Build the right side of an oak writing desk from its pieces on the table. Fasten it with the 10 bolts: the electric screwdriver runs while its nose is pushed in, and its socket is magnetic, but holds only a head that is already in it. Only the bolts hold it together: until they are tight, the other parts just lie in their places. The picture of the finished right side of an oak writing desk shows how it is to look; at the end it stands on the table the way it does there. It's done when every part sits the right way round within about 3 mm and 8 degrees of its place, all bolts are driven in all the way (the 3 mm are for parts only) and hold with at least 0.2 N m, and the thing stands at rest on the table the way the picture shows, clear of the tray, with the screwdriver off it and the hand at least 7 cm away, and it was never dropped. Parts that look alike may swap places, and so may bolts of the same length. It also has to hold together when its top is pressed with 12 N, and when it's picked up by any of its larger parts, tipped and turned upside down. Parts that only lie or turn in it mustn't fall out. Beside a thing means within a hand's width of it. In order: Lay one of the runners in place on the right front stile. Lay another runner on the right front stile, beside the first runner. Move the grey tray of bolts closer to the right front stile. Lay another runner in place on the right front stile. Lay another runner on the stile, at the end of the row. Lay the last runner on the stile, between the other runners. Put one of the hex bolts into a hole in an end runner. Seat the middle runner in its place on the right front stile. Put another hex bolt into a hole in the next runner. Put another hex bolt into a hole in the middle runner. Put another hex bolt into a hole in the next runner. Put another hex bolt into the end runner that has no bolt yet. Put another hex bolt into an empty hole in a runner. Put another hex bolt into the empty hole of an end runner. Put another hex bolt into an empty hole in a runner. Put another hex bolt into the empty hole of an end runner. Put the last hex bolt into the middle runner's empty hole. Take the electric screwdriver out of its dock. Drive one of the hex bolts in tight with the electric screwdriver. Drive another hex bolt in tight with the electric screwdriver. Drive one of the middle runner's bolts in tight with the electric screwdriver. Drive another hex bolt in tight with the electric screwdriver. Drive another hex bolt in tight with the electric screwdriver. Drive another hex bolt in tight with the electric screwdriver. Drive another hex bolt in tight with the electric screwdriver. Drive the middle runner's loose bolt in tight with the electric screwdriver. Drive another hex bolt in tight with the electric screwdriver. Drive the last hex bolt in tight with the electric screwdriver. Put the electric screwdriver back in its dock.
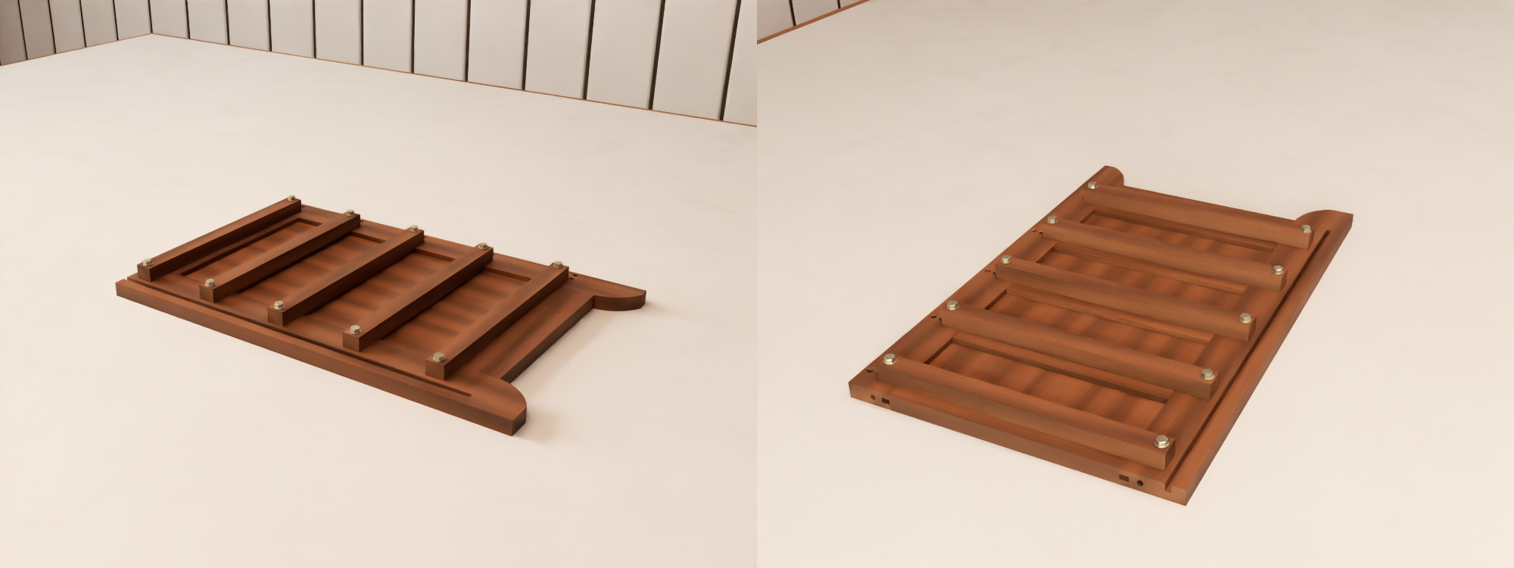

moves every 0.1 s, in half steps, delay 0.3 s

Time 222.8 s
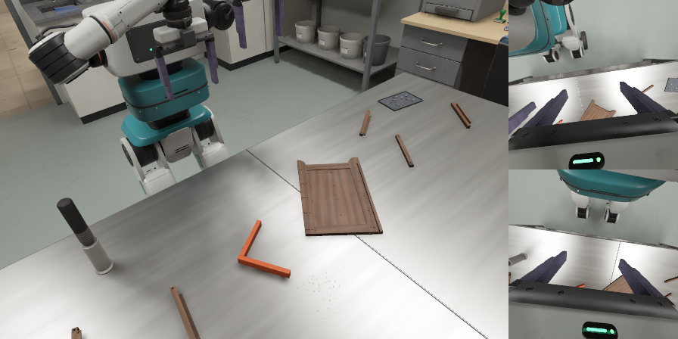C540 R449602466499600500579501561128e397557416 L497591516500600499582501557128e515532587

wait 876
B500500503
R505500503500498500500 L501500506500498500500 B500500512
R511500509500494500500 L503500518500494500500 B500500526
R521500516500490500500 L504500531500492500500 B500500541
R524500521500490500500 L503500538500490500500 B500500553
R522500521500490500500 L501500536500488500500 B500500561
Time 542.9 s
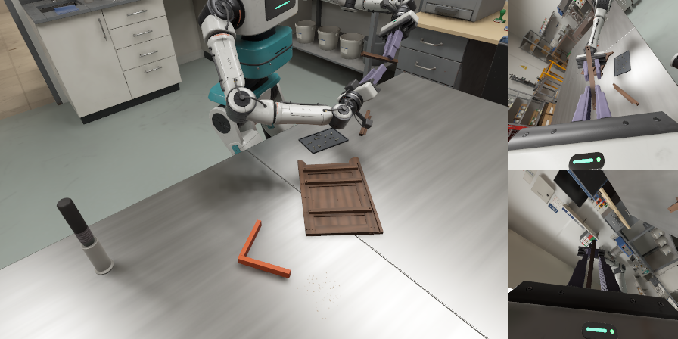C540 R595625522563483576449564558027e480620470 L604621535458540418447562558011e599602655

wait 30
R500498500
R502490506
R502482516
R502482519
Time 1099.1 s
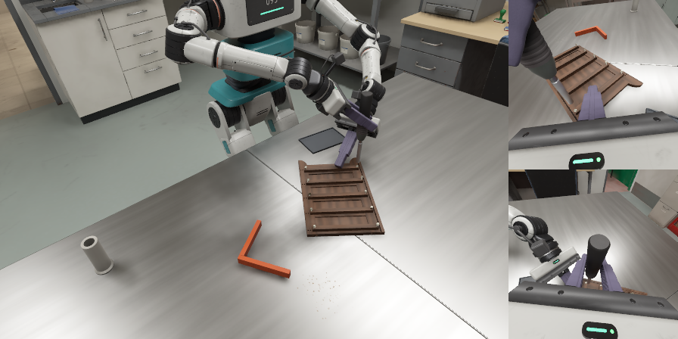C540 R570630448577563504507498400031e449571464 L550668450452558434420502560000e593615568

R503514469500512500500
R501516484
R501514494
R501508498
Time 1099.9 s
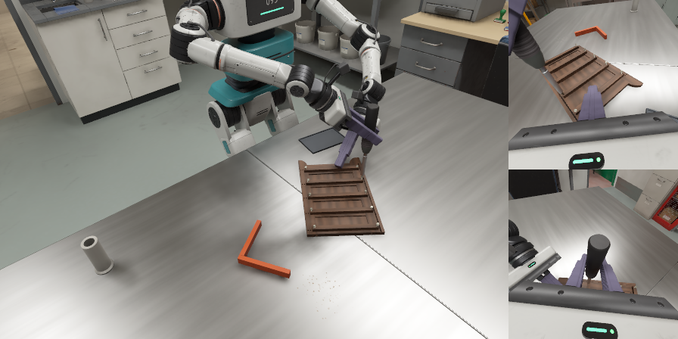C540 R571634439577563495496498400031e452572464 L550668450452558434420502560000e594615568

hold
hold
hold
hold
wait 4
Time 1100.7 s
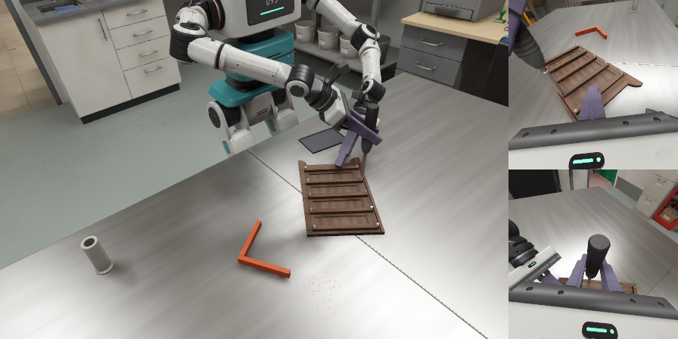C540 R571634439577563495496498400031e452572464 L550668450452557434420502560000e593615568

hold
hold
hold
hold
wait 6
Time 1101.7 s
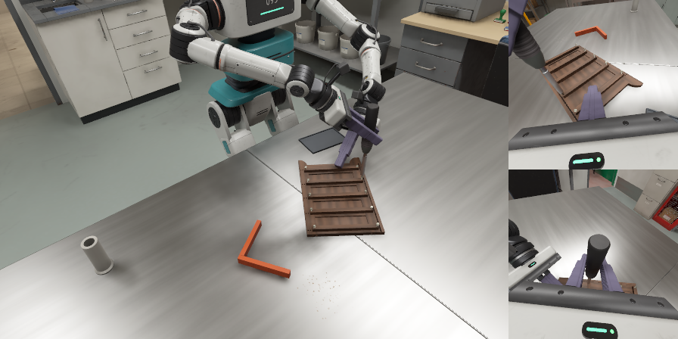C540 R571634439577563495496498400031e452572464 L550668450452557434420502560000e593615568

hold
hold
hold
hold
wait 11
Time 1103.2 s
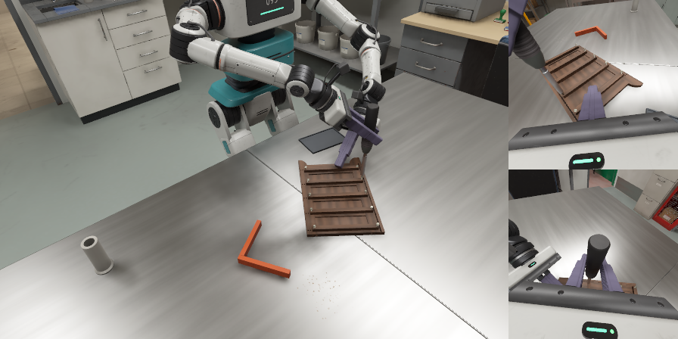C540 R571634439577563495496498400031e452572464 L550668450452557434420502560000e593615568

hold
hold
hold
hold
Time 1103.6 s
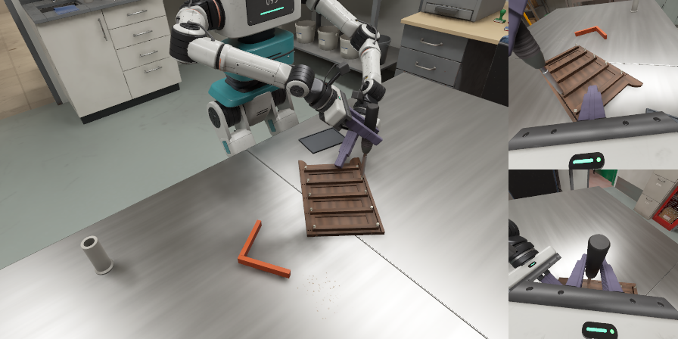C540 R571634439577563495496498400031e452572464 L550668450452557434420502560000e593615568

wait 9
R499504497
R499506497
R500508500
R500508500
hold
R499506497
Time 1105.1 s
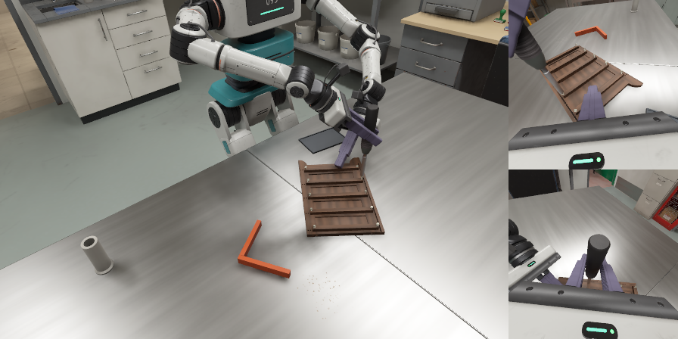C540 R571635439577563495496498400031e452572464 L550668450452557434420502560000e593615568

hold
hold
hold
hold
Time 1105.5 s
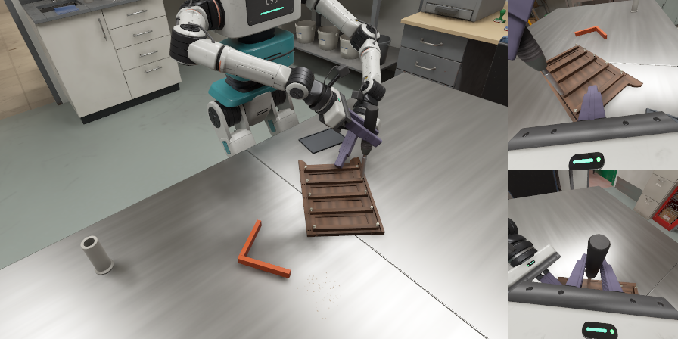C540 R571635439577563495496498400031e452573464 L550668450452558434420502560000e593615568

hold
hold
hold
hold
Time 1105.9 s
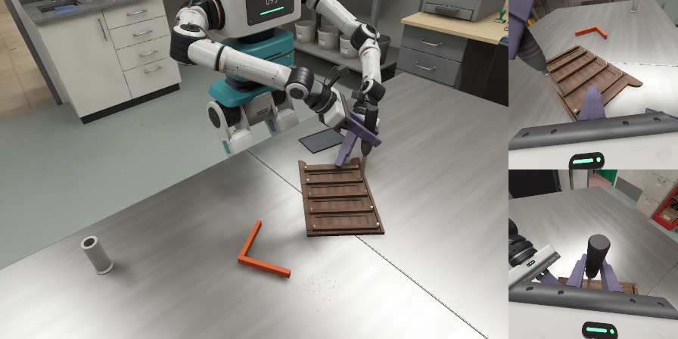C540 R571635439577563495496498400031e452573464 L550668450452557434420502560000e593615568

hold
hold
hold
hold
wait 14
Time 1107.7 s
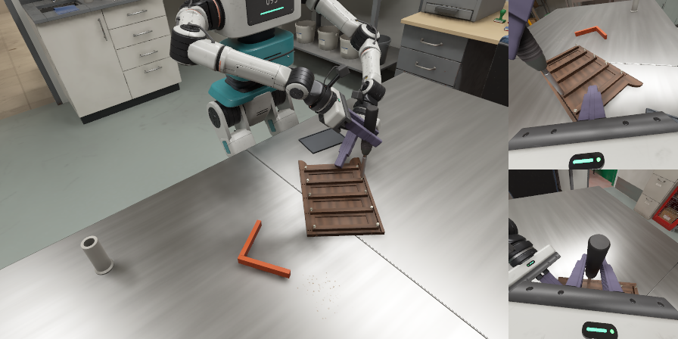C540 R571635439577563495496498400031e452573464 L550668450452558434420502560000e593615568

hold
hold
hold
hold
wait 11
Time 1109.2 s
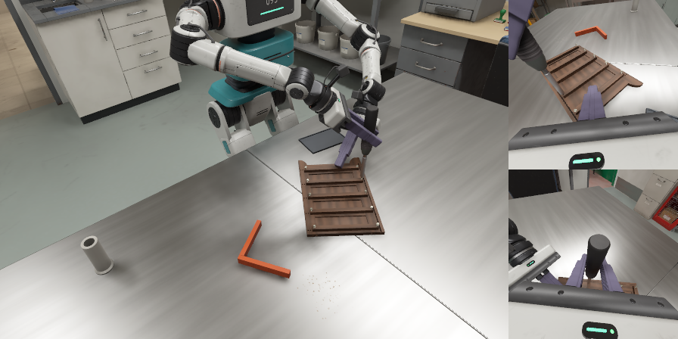C540 R571635439577563495496498400031e452573464 L550668450452558434420502560000e593615568

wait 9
R499508497
R499510497
R498512496
R498512496
R496514495
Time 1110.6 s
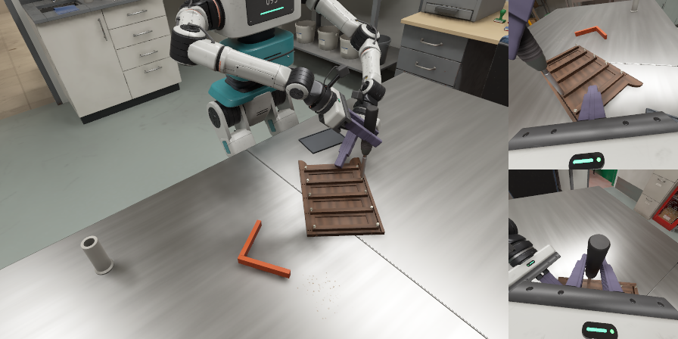C540 R571635439577563495496498400031e452573464 L550668450452558434420502560000e593615568

hold
R497512498
hold
hold
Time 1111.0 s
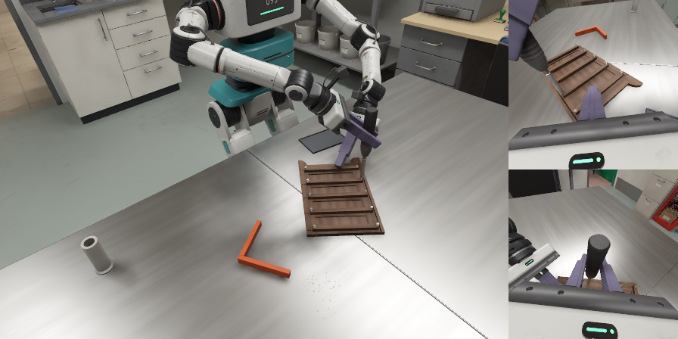C540 R570636438578563495496498400031e451574464 L550668450452558434420502560000e593615568

R498510499
R498508499
R499506497
R499506497
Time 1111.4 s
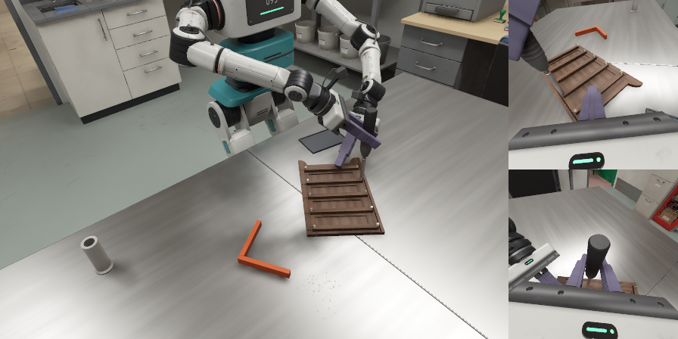C540 R570636438578563495496498400031e451574464 L550668450452558434420502560000e593615568

R499506497
hold
hold
hold
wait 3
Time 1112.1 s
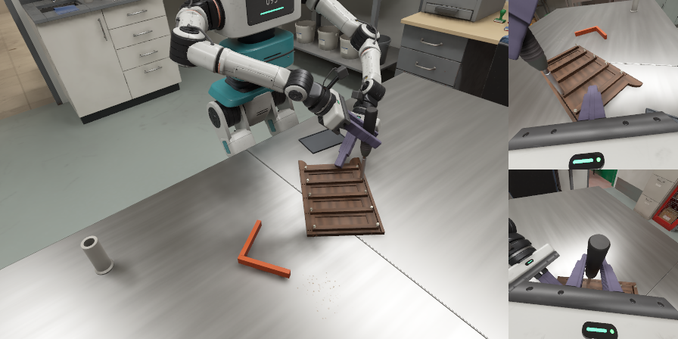C540 R570636438578563495496498400031e451574464 L550668450452558434420502560000e593615568

hold
hold
hold
hold
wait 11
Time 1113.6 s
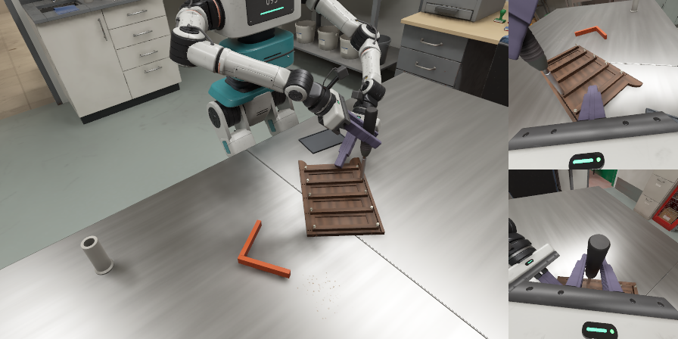C540 R570636438578563495496498400031e451574464 L550668450452558434420502560000e593615568

hold
hold
hold
hold
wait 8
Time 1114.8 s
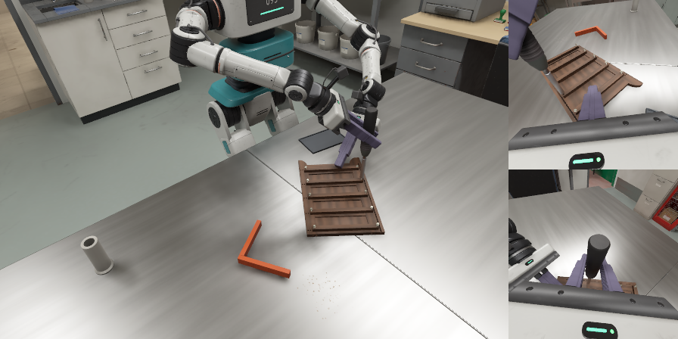C540 R570636438578563495496498400031e451574464 L550668450452558434420502560000e593615568

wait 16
R498508499
R498512499
R499516497
R499518497
R498518499
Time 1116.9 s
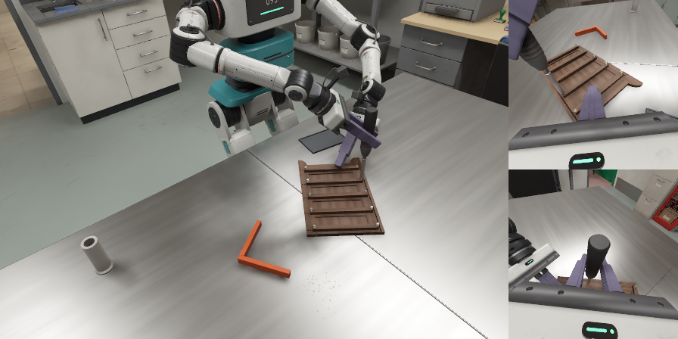C540 R570636438578563495496498400031e451574464 L550668450452558434420502560000e593615568

hold
hold
R498516499
hold
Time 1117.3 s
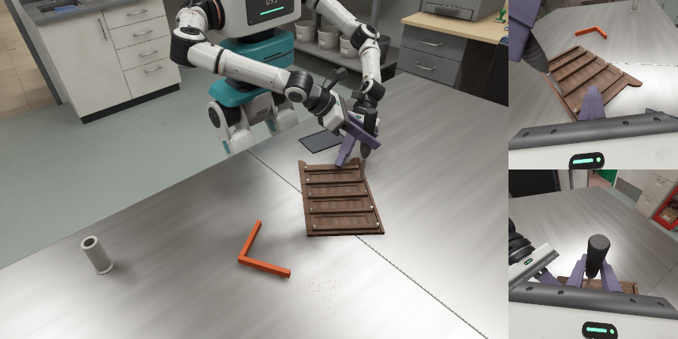C540 R570637438578563495496498400031e451574464 L550668450452558434420502560000e593615568

hold
R499516497
hold
hold
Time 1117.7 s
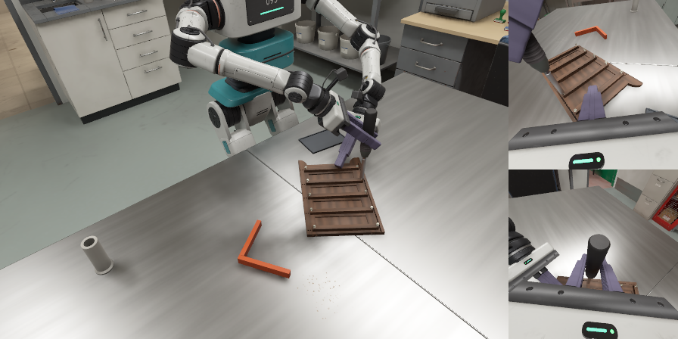C540 R570637438578563495496498400031e451574464 L550668450452558434420502560000e593615568

R499516497
hold
R498516499
hold
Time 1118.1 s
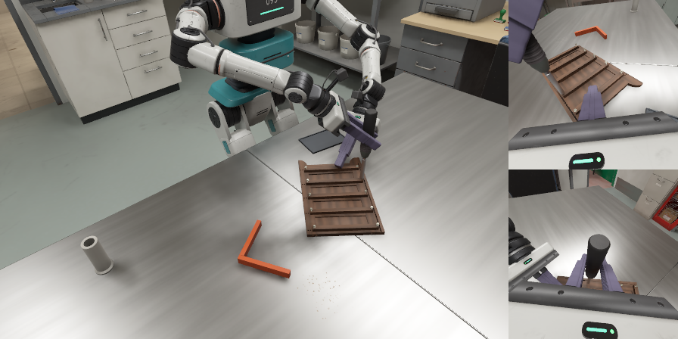C540 R570637438578563495496498400031e452575464 L550668450452558434420502560000e593615568

hold
hold
R499516497
hold
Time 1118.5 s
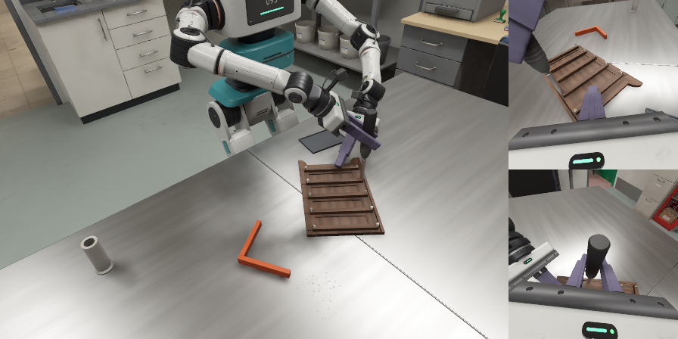C540 R570637438578563495496498400031e451575464 L550668450452558434420502560000e593615568

hold
hold
hold
R499516497
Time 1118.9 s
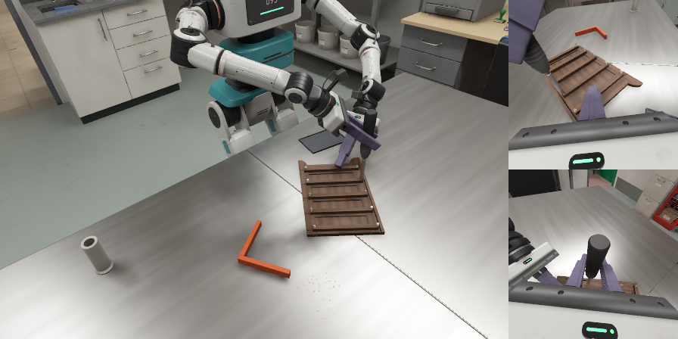C540 R570637438578563495496498400031e452575464 L550668450452558434420502560000e593615568

R498516499
hold
hold
hold
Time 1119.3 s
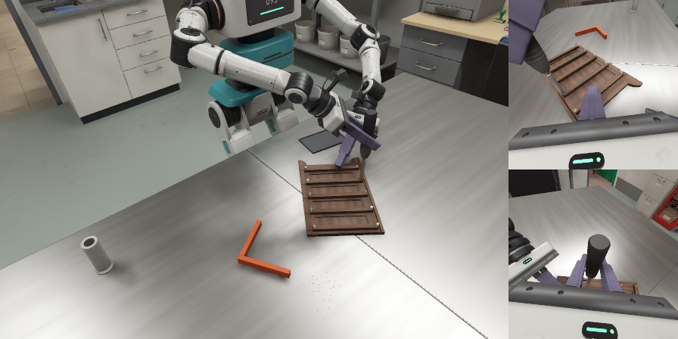C540 R570638438578563495496498400031e452575464 L550668450452558434420502560000e593615568

hold
R499516497
hold
hold
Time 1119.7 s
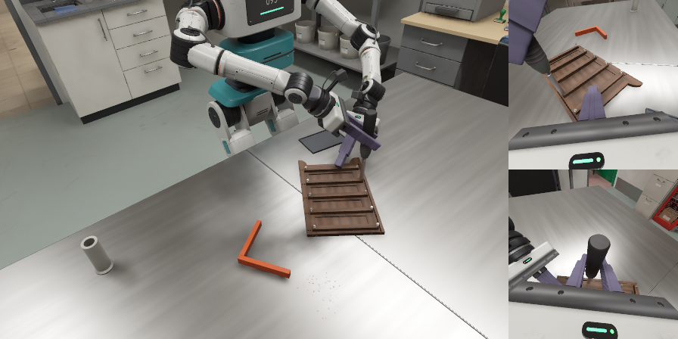C540 R570638438578563495496498400031e451575464 L550668450452558434420502560000e593615568

R498516499
hold
hold
R499516497
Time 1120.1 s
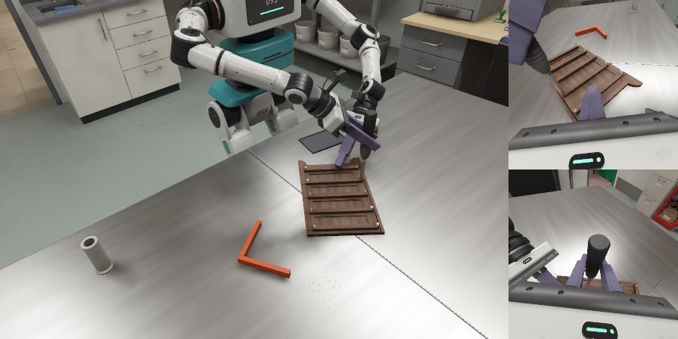C540 R570638438578563495496498400031e452575464 L550668450452558434420502560000e593615568

hold
hold
hold
hold
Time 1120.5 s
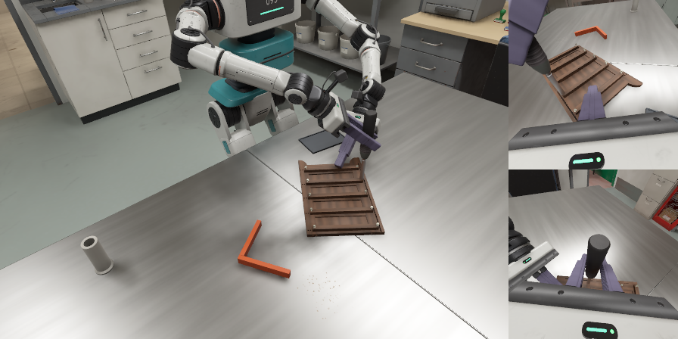C540 R570638438578563495496498400031e452575464 L550668450452558434420502560000e593615568

R498516499
hold
hold
hold
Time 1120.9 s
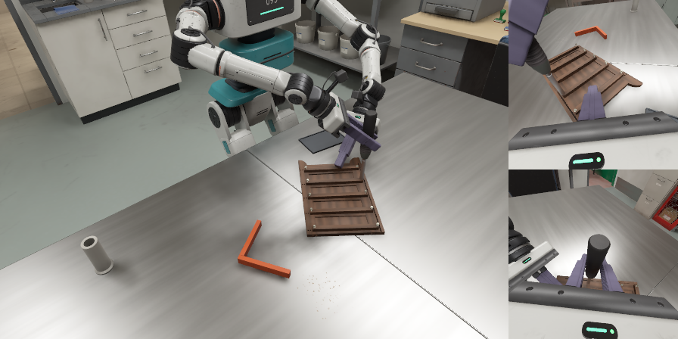C540 R570638438578563495496498400031e452575464 L550668450452558434420502560000e593615568

hold
hold
R499516497
hold
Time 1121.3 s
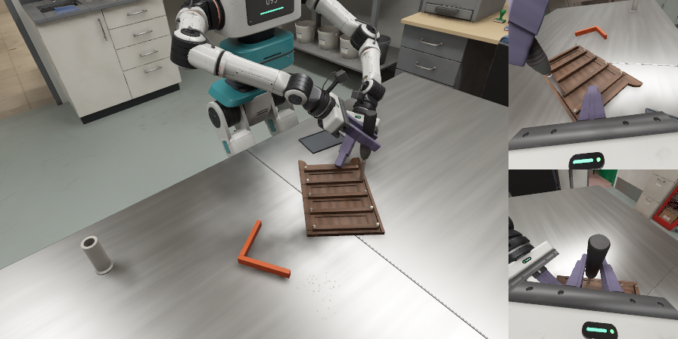C540 R570638438578563495496498400031e452575464 L550668450452558434420502560000e593615568

hold
hold
hold
hold
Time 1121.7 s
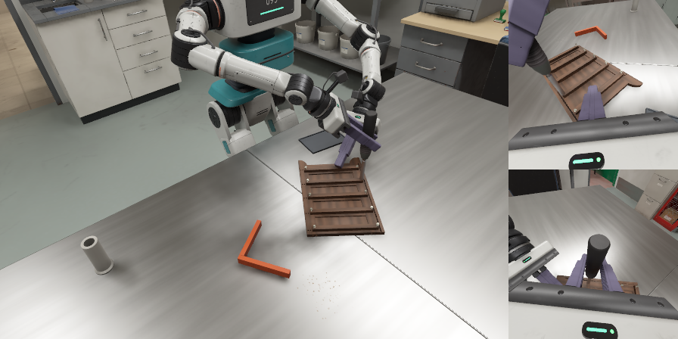C540 R570638438578563496496498400031e452576464 L550668450452558434420502560000e593615568

hold
hold
hold
hold
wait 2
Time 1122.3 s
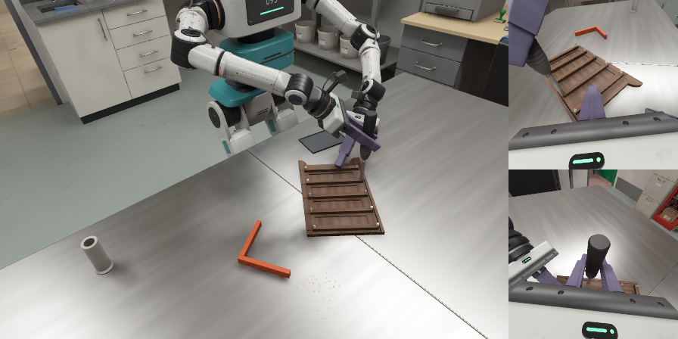C540 R570638438578563495496498400031e452575464 L550668450452558434420502560000e593615568

hold
hold
hold
hold
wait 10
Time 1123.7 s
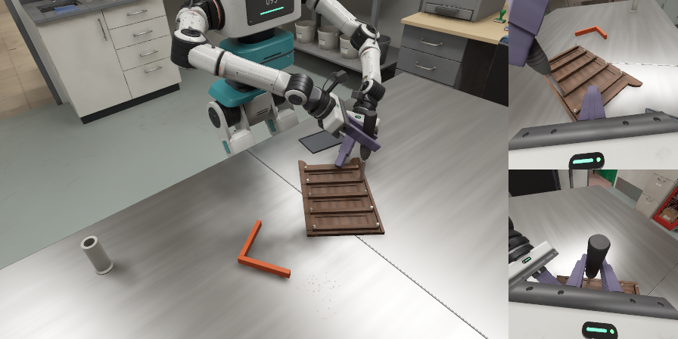C540 R570638438578563495496498400031e452575464 L550668450452558434420502560000e593615568

hold
hold
hold
hold
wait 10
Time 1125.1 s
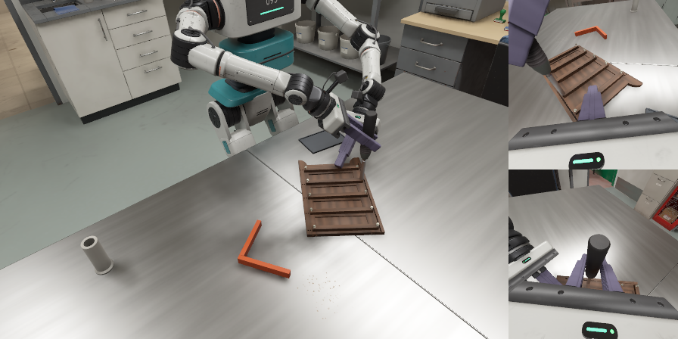C540 R570638438578563495496498400031e452575464 L550668450452558434420502560000e593615568

hold
hold
hold
hold
hold
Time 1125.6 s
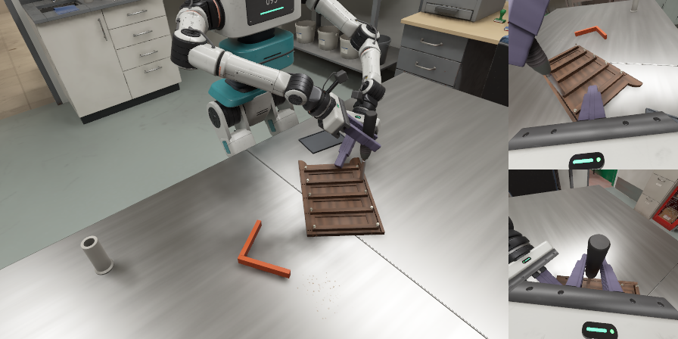C540 R570638438578563495496498400031e452575464 L550668450452558434420502560000e593615568

hold
hold
hold
hold
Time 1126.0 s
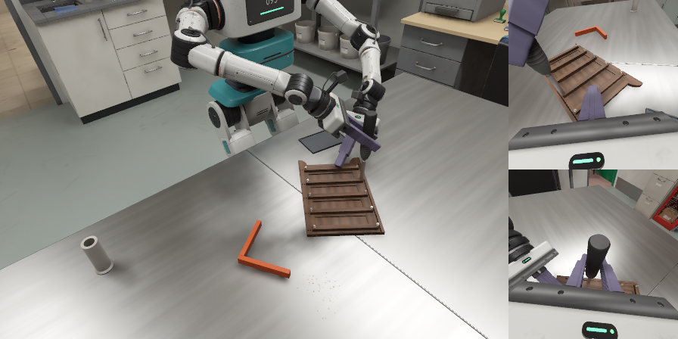C540 R570638438578563495496498400031e452575464 L550668450452558434420502560000e593615568

hold
hold
hold
hold
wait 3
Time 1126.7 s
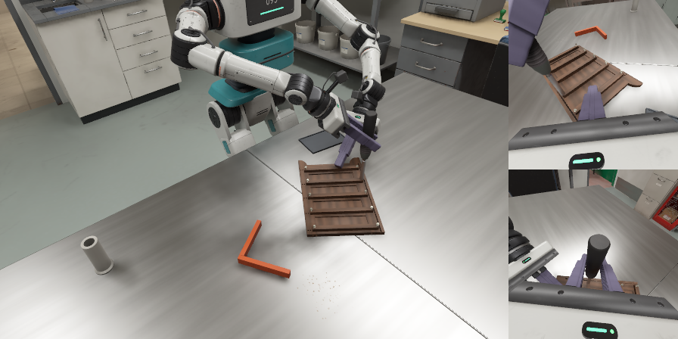C540 R570638438578563495496498400031e452575464 L550668450452558434420502560000e593615568

hold
hold
hold
hold
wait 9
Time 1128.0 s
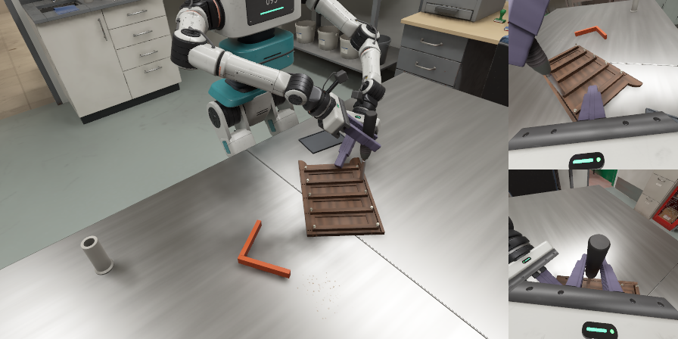C540 R570638438578563495496498400031e452575464 L550668450452558434420502560000e593615568

hold
R498512499
R498498499e503484499
R498484496 Le498504499
R498474496e499478502
R498458492501502503500
R497458470501510503500
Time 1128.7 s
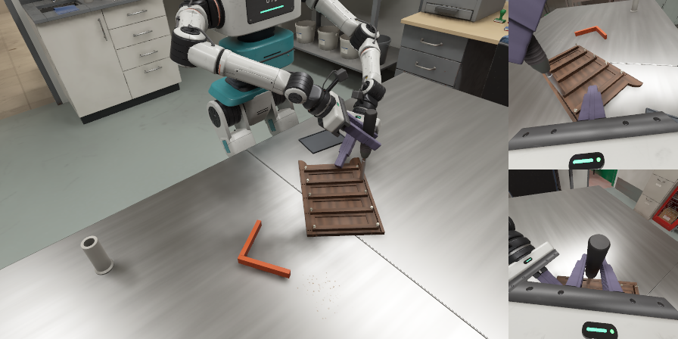C540 R570637438578563495496498400031e452574464 L550668450452558434420502560000e593614568

R500476451500516500500
R501492442500516500500
R500500443500516500500
R498510454500516500500
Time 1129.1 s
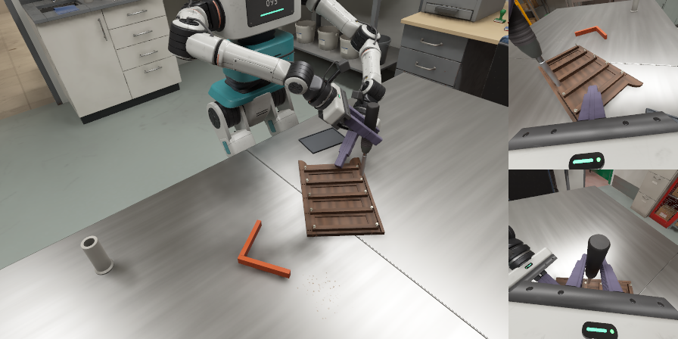C540 R569630432576564490489498401031e452569465 L550668450452558434420502560000e594615568

R497516467498512499500
R501516484498506499500
R501514494500502500500
hold
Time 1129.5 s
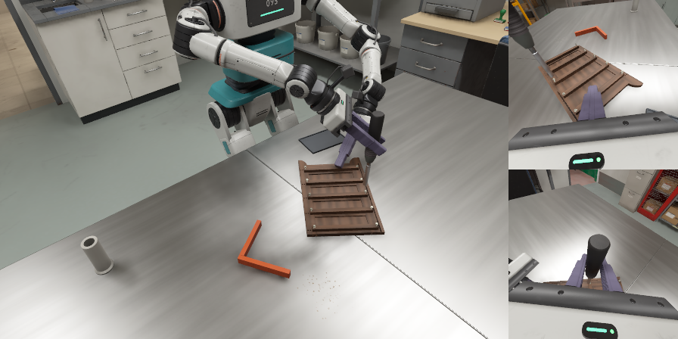C540 R569631423575564483479498402031e455569465 L550668450452558434420502560000e594615568

hold
hold
hold
hold
